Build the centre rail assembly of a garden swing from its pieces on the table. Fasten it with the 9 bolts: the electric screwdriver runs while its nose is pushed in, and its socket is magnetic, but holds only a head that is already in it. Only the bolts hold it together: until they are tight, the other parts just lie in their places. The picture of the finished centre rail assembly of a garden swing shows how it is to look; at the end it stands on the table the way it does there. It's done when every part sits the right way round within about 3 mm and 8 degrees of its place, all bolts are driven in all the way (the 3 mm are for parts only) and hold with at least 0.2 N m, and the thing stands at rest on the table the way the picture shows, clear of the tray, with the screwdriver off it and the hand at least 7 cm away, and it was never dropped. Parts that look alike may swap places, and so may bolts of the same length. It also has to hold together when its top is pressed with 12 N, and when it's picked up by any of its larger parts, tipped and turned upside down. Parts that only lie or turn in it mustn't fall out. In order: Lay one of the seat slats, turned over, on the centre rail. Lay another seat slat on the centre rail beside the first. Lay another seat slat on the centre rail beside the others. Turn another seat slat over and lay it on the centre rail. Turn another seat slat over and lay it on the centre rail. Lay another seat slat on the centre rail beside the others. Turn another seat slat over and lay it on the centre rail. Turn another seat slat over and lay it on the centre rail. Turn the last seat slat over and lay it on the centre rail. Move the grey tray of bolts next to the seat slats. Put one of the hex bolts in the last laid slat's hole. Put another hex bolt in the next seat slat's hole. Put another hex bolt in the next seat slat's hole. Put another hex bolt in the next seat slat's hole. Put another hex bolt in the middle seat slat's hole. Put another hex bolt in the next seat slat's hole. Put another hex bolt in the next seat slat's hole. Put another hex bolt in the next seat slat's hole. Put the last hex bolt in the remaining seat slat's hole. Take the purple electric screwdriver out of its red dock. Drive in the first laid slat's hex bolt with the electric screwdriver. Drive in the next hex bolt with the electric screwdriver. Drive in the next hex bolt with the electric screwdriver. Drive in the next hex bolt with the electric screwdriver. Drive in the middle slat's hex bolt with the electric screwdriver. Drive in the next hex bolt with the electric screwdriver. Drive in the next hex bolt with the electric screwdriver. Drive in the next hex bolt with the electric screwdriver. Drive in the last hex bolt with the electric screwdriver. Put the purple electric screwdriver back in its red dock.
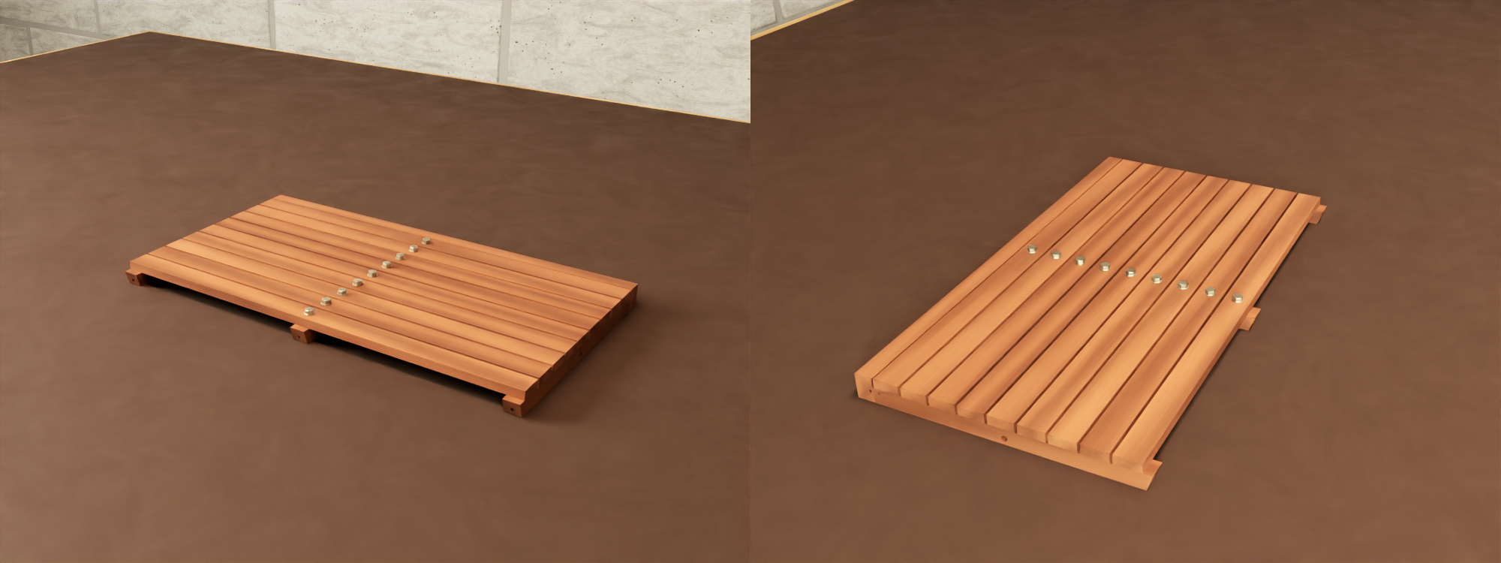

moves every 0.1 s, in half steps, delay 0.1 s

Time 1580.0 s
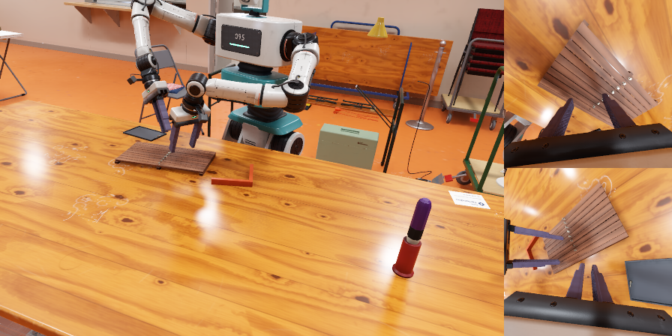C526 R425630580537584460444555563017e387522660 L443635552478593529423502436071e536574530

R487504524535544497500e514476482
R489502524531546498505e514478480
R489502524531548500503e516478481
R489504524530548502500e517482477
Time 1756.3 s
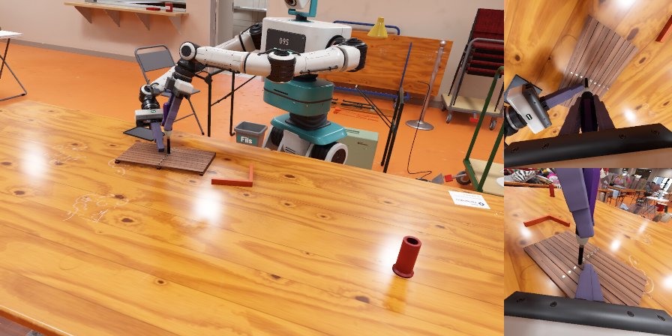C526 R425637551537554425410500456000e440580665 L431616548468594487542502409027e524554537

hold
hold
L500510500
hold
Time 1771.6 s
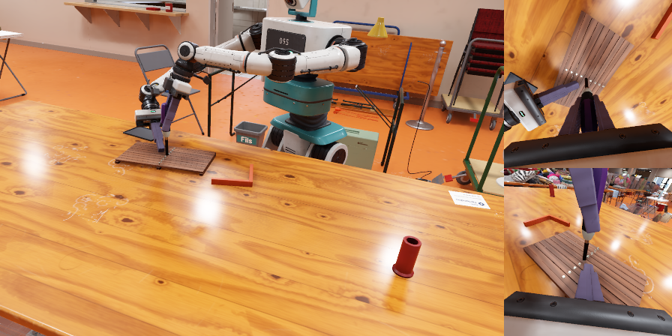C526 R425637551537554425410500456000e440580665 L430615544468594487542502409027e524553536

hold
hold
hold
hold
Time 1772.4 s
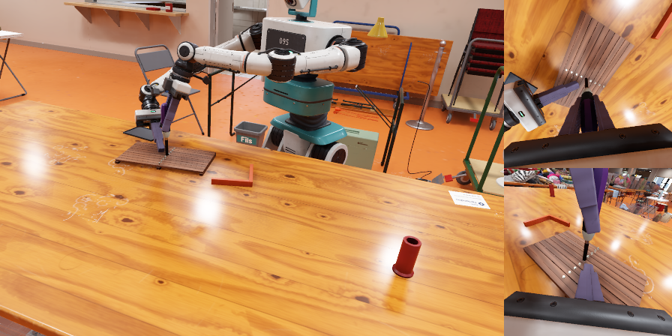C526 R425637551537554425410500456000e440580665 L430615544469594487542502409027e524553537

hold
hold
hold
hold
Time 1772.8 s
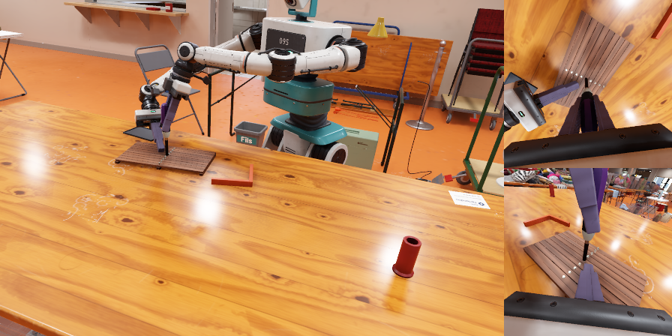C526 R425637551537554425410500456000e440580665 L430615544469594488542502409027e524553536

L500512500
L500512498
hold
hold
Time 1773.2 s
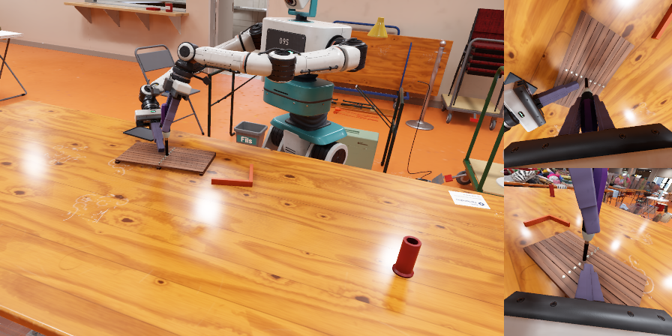C526 R425637551537554425410500456000e440580665 L430616544468594488542502409027e524554536

hold
hold
L500512500
hold
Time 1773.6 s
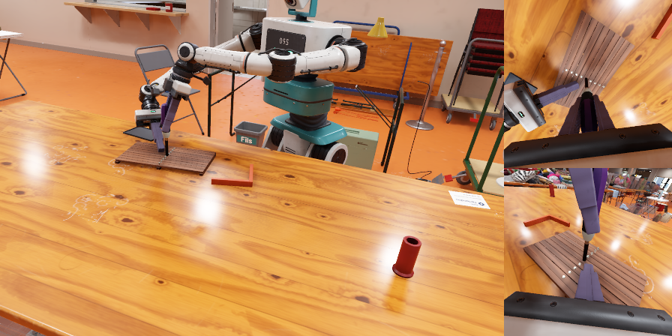C526 R425637551537554425410500456000e440580665 L430616544468594488542502409027e524554536

hold
hold
hold
hold
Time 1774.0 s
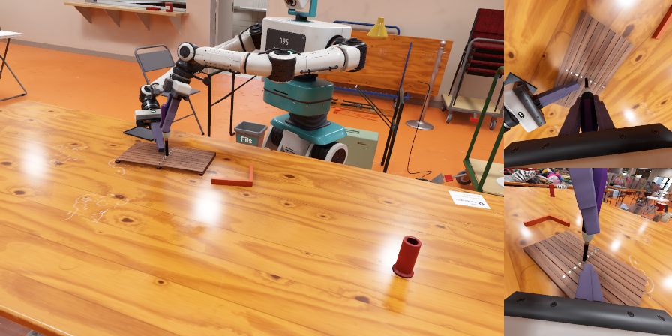C526 R425637551537554425410500456000e440580665 L430616544468594487542502409027e524554536

hold
L498512498
hold
L500512498
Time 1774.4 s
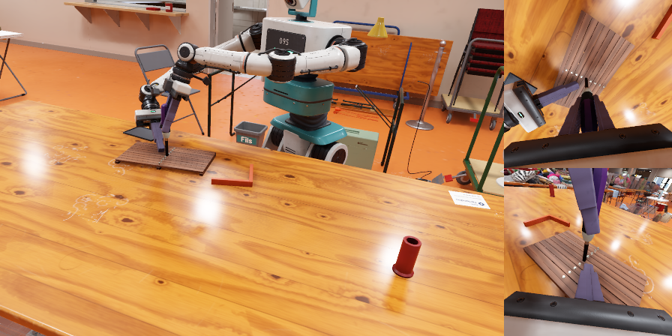C526 R425637551537554425410500456000e440580665 L430616544469594488542502409027e524554536

hold
hold
L500510500
hold
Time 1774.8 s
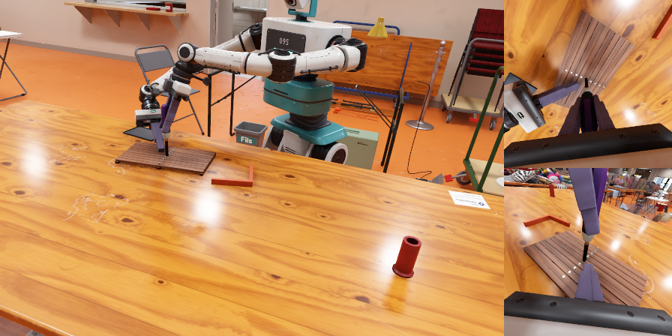C526 R425637551537554425410500456000e440580665 L430616544468594488542502409027e524554536

hold
hold
hold
hold
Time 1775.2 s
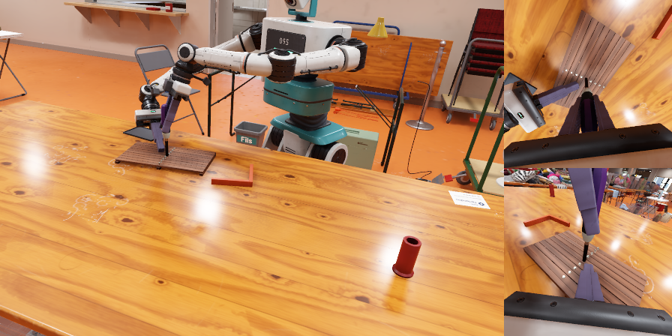C526 R425637551537554425410500456000e440580665 L430616544469594487543502410027e524554536

hold
hold
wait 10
L500504498
L500498498
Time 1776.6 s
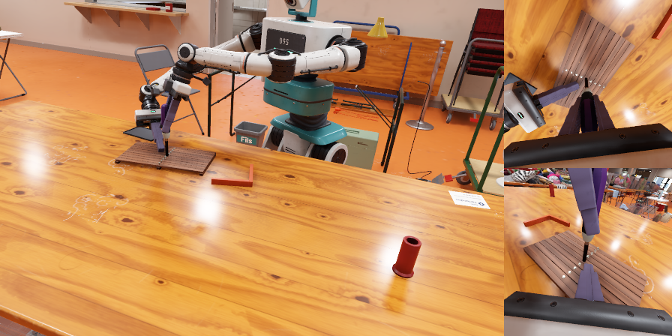C526 R425637551537554425410500456000e440580665 L430616544469594487542502409027e524554536

L500492498
L498484498
L497474493
L496470489
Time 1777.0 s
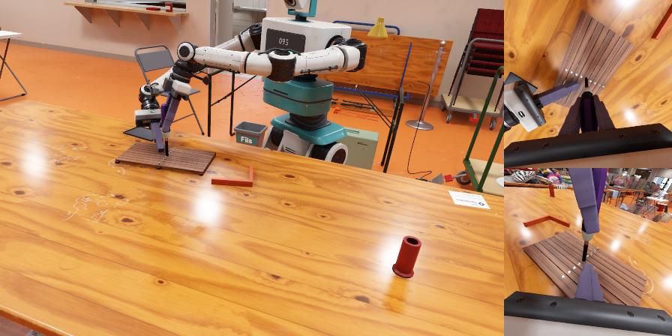C526 R425637551537554425410500456000e440580665 L430615543469594488542502409027e524553536

L497476487
L497482485
L497488487
L496490491
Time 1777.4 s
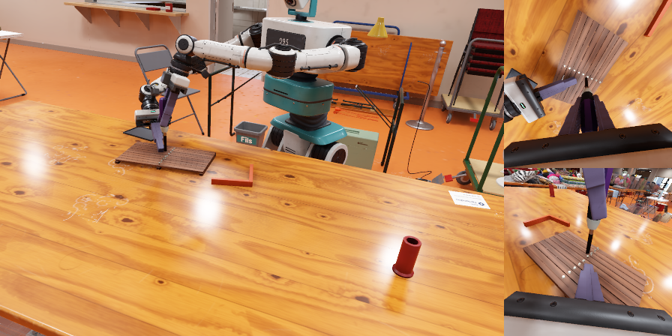C526 R425637551537554425410500456000e440580665 L429609541469594488542502409027e524550536

hold
hold
hold
hold
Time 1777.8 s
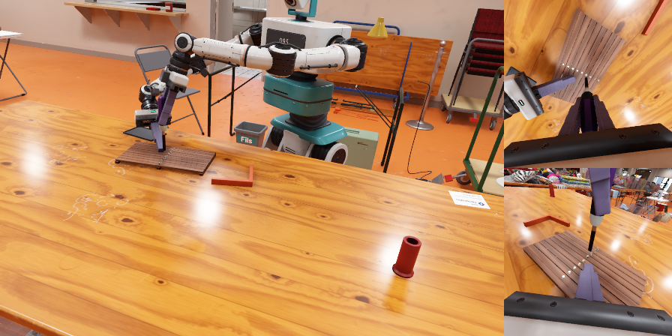C526 R425637551537554425410500456000e440580665 L429608540469594488542502409027e523549537

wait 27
L500502500
L500506500
L500508500
L502508500
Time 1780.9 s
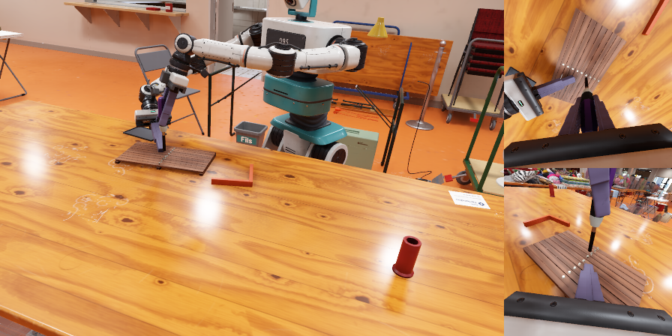C526 R425637551537554425410500456000e440580665 L429609540469594488542502409027e524550537

L502510500
L502510500
L502510500
L502508500
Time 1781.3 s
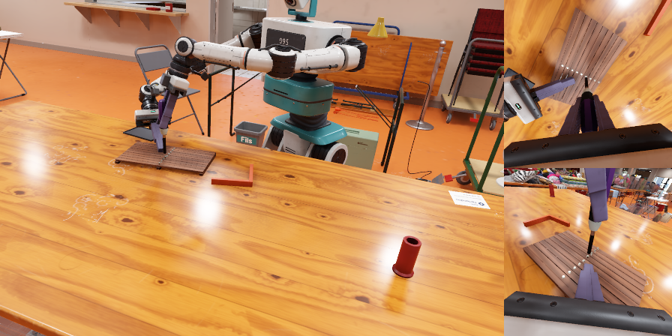C526 R425637551537554425410500456000e440580665 L429611540469594487542502409027e524551536

L502508500
L500506500
L500506500
L500504500
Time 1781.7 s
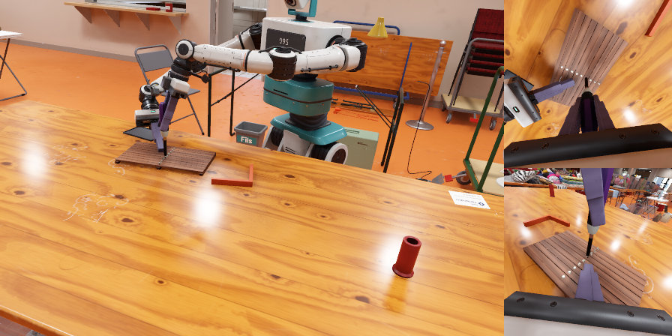C526 R425637551537554425410500456000e440580665 L430613540469594488542502409027e524552536

L500504500
L500504498
L500508498
L498512498
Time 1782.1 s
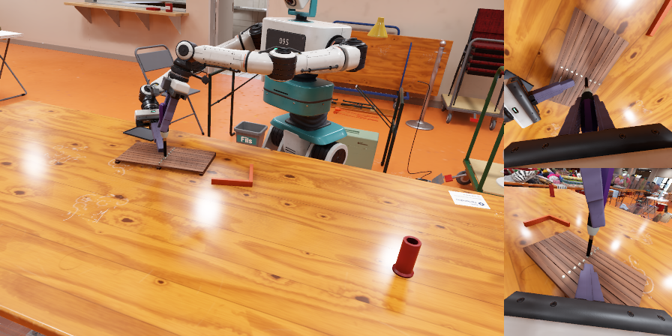C526 R425637551537554425410500456000e440580665 L430614540468594488542502409027e524552536

L498512498
L500512498
hold
L500512498
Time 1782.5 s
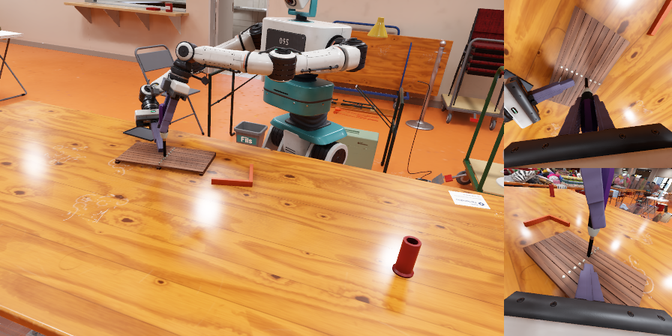C526 R425637551537554425410500456000e440580665 L429615540468594488542502409027e524553536

hold
L500512500
L500510500
L500512500
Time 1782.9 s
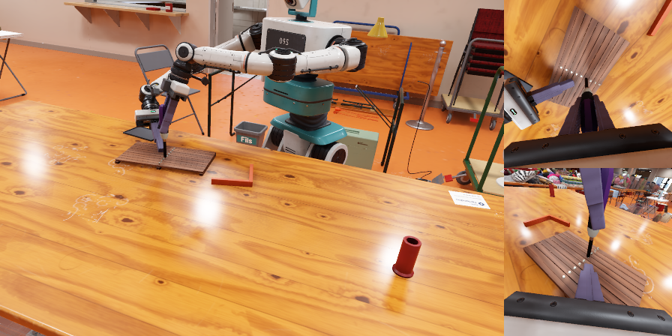C526 R425637551537554425410500456000e440580665 L430615539468594488542502409027e524553536

hold
hold
hold
hold
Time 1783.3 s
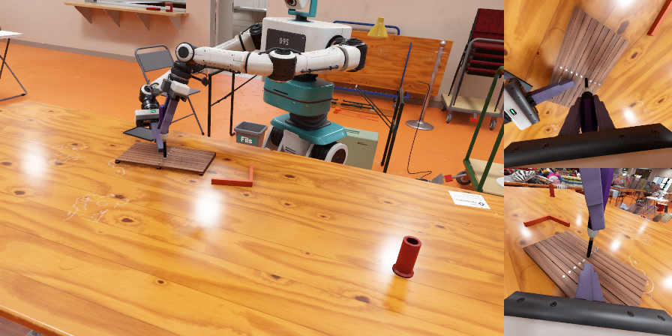C526 R425637551537554425410500456000e440580665 L430615539468594487542502409027e524553536

hold
hold
hold
L500512500
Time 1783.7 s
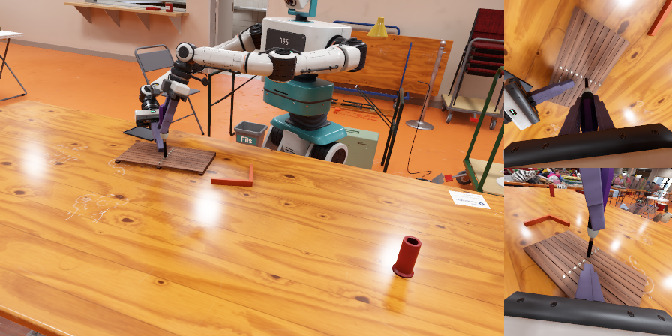C526 R425637551537554425410500456000e440580665 L430615539468594487542502409027e524553536

hold
hold
hold
hold
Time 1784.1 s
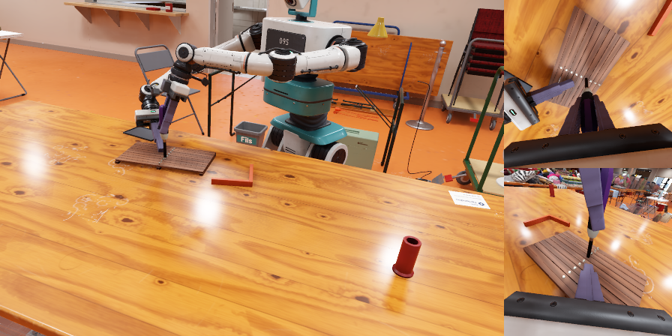C526 R425637551537554425410500456000e440580665 L430616539468594487542502409027e524553536

hold
L498510500
hold
L500510500
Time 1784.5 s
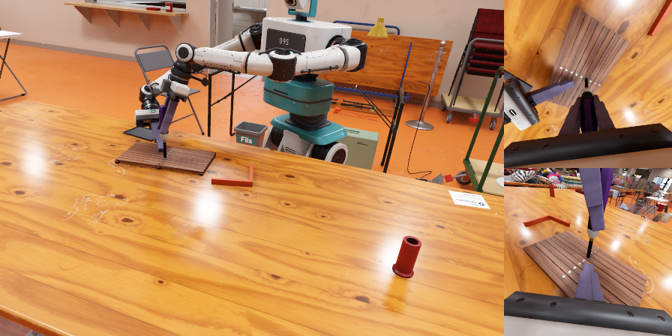C526 R425637551537554425410500456000e440580665 L429616539469594487542502409027e524553536

hold
hold
hold
hold
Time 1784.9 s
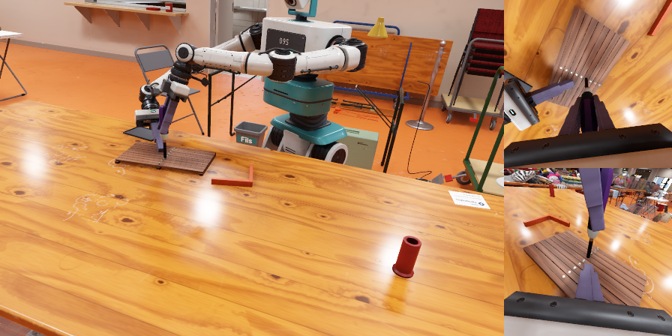C526 R425637551537554425410500456000e440580665 L429616539468594487542502409027e524553536

hold
L498512498
hold
hold
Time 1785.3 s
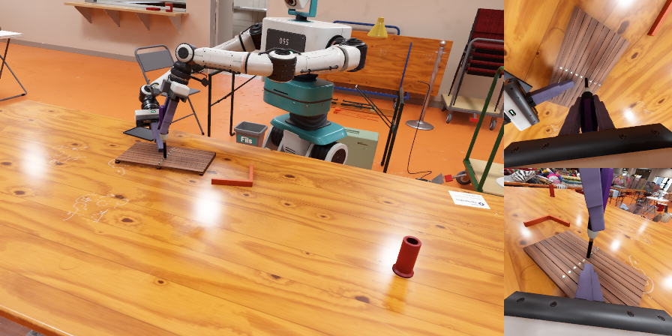C526 R425637551537554425410500456000e440580665 L429616539469594488542502409027e524553536

hold
hold
hold
hold
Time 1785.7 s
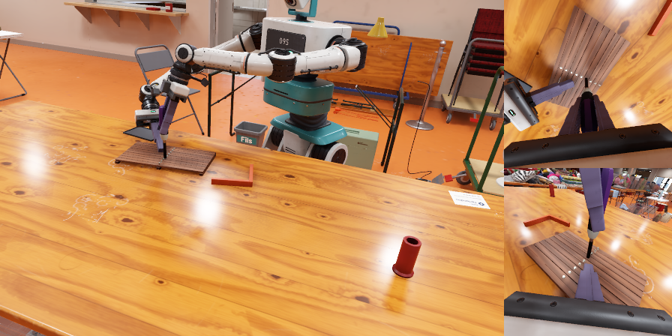C526 R425637551537554425410500456000e440580665 L429616539469594488542502409027e524553536

hold
hold
hold
hold
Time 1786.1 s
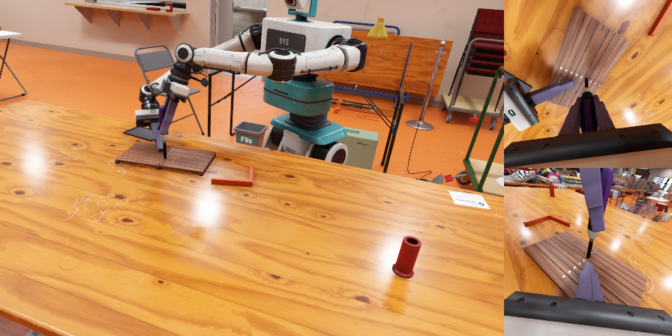C526 R425637551537554425410500456000e440580665 L429616539469594488542502409027e524553536

hold
L500510498
hold
hold
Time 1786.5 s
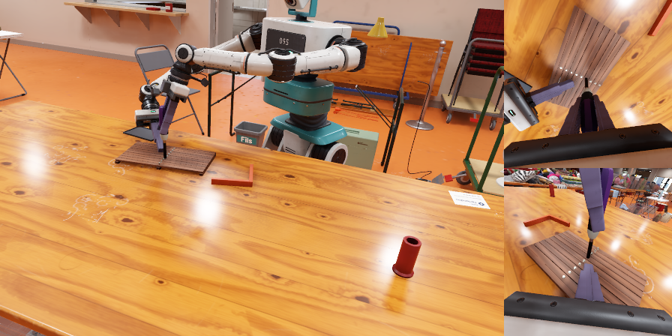C526 R425637551537554425410500456000e440580665 L429616539469594488542502409027e524553536

hold
hold
L500512500
hold
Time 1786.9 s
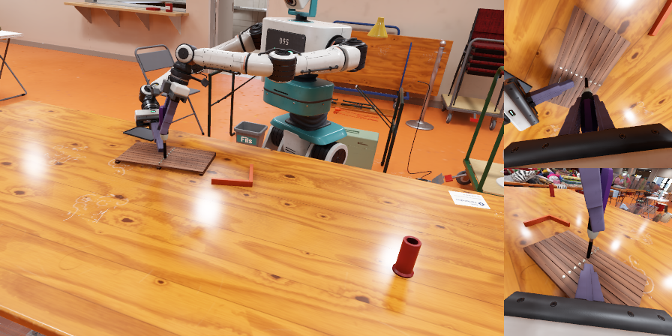C526 R425637551537554425410500456000e440580665 L429616539468594488542502409027e524553536

hold
L500510498
hold
hold
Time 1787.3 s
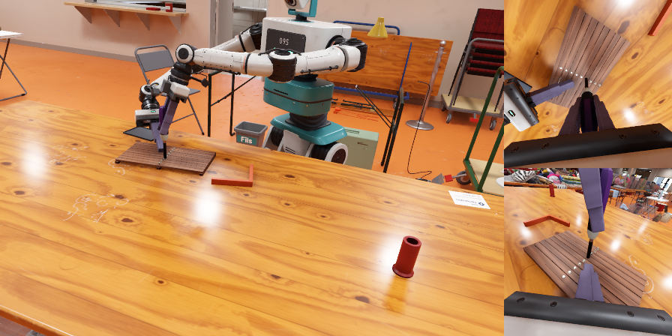C526 R425637551537554425410500456000e440580665 L430616539468594488542502409027e524554536

hold
hold
hold
hold
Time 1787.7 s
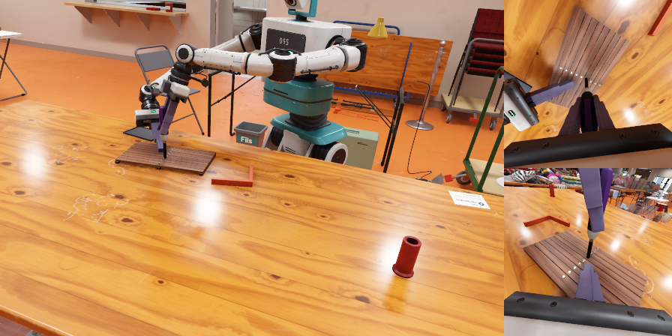C526 R425637551537554425410500456000e440580665 L430616539468594488542502409027e524554536

L500506498
L500498500
L500492498
L500486498
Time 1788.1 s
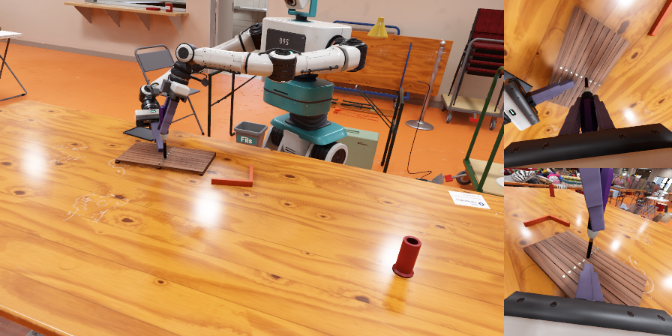C526 R425637551537554425410500456000e440580665 L430616539468594488542502409027e524553536

L499476494
L498472491
L494478489
L493480484
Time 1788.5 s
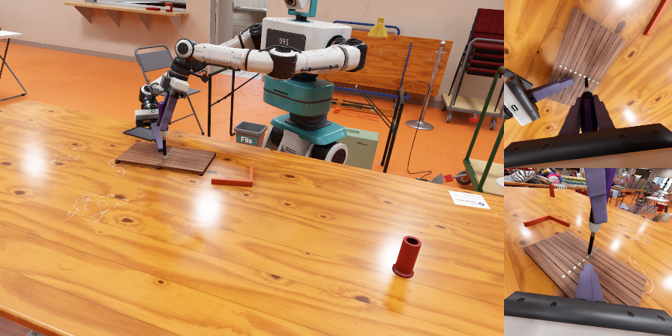C526 R425637551537554425410500456000e440580665 L429612538469594488542502409027e524551536

L495484485
L496488489
hold
hold
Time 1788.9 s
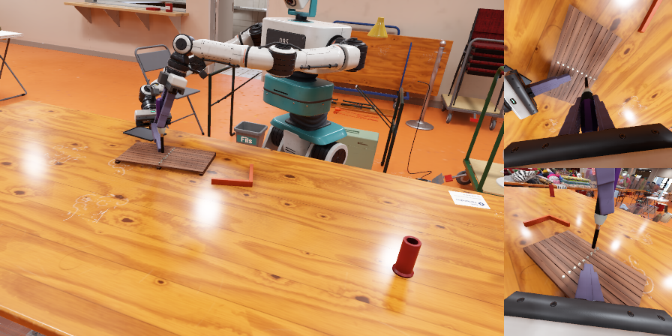C526 R425637551537554425410500456000e440580665 L428608535469594488542502409027e524549536

L500498498
hold
hold
L500500500
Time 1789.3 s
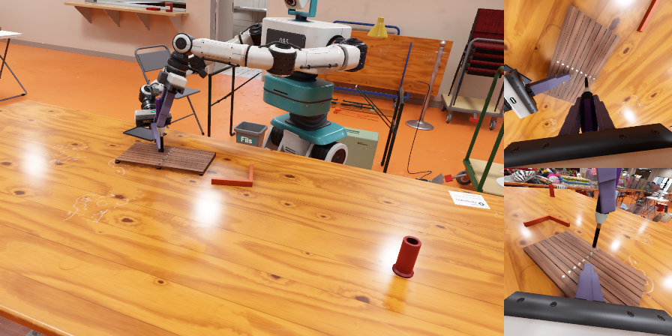C526 R425637551537554425410500456000e440580665 L428608535469594488542502409027e524549536

hold
hold
hold
hold
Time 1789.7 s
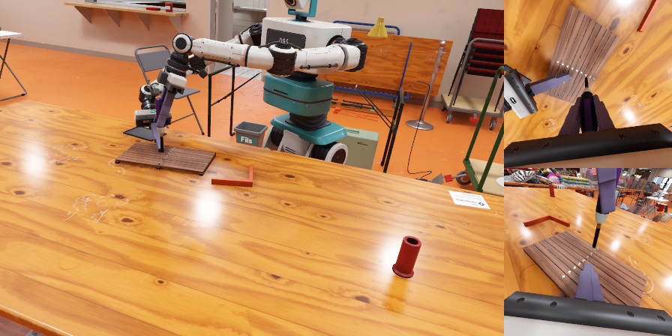C526 R425637551537554425410500456000e440580665 L428608535469594488542502409027e524549536

hold
hold
hold
hold
